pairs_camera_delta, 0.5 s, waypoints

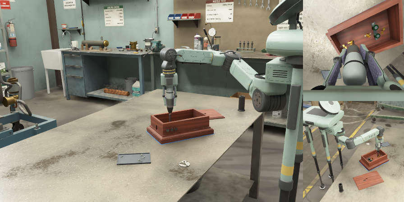R 96 3 1519, 5 96 27, 100 -4 -3, 35. Base. Camera 1359, -3 -96 -27

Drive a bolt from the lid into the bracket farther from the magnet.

position x=+0 y=+3 z=+1 rotation rx=-0.1 ry=+0.0 rz=-0.1 grip=-35
